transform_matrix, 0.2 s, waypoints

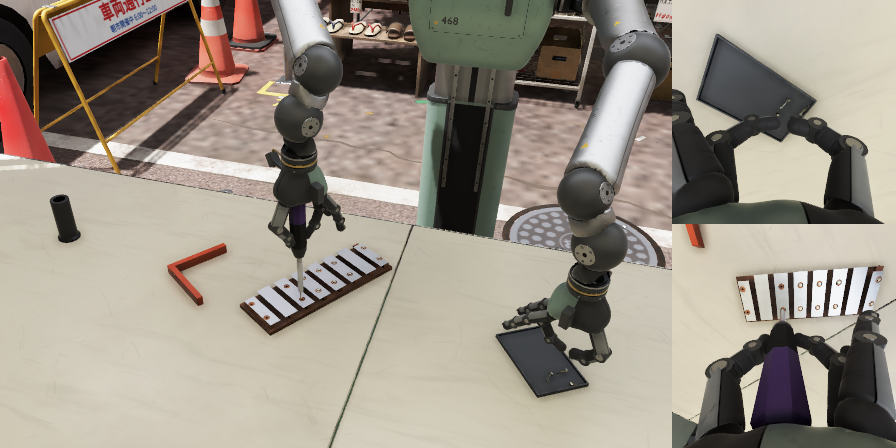R 633 -232 169, -6 -4 -100, -84 55 3, 21, tips 0 -22 144, 23 87 142, 0 17 145, -23 78 145. L 674 249 50, -6 1 -100, 50 87 -2, 6, tips 0 13 129, 23 -102 129, 0 -11 131, -23 -102 129. Base. Camera 1503 81 808, -80 -23 -56, -28 96 1
right matrix: -0.546 -0.836 -0.057 0.633 -0.835 0.549 -0.041 -0.232 0.065 0.025 -0.998 0.169; gripper: 0.021; thumb: 0.000 -0.022 0.144; index: 0.023 0.087 0.142; middle: 0.000 0.017 0.145; ring: -0.023 0.078 0.145
left matrix: -0.864 0.499 -0.064 0.674 0.500 0.866 0.011 0.249 0.061 -0.022 -0.998 0.050; gripper: 0.006; thumb: 0.000 0.013 0.129; index: 0.023 -0.102 0.129; middle: 0.000 -0.011 0.131; ring: -0.023 -0.102 0.129
base: 0.000 0.000 0.000

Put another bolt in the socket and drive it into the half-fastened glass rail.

right matrix: -0.546 -0.836 -0.056 0.633 -0.835 0.549 -0.041 -0.231 0.065 0.025 -0.998 0.168; gripper: 0.006; thumb: 0.000 0.002 0.133; index: 0.023 0.089 0.140; middle: 0.000 -0.017 0.125
left matrix: -0.864 0.499 -0.064 0.674 0.500 0.866 0.012 0.248 0.061 -0.022 -0.998 0.050; index: 0.023 -0.103 0.129
